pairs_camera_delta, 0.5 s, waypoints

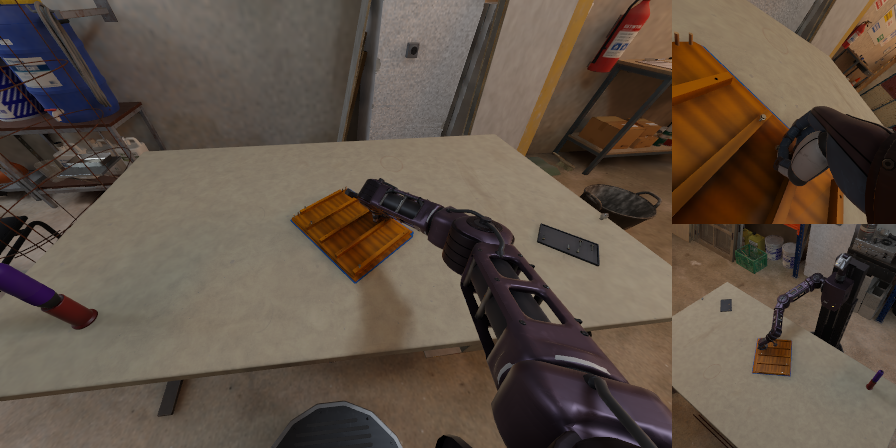R 141 -14 761, -4 67 74, 68 -53 52, 0, tips 15 36 90, 17 42 90, 6 37 57, -8 35 50, -18 34 46. Base. Head -5 45. Camera 545, 0 -70 -71

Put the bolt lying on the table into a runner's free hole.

position x=+0 y=-11 z=-12 thumb thumb_x=+0 thumb_y=+1 thumb_z=-1 index index_x=+0 index_y=+0 index_z=+0 middle middle_x=+0 middle_y=+0 middle_z=+0 ring ring_x=+0 ring_y=+0 ring_z=+0 little little_x=+0 little_y=+0 little_z=+0 | base forward=+0 left=+0 turn_left=+0.0
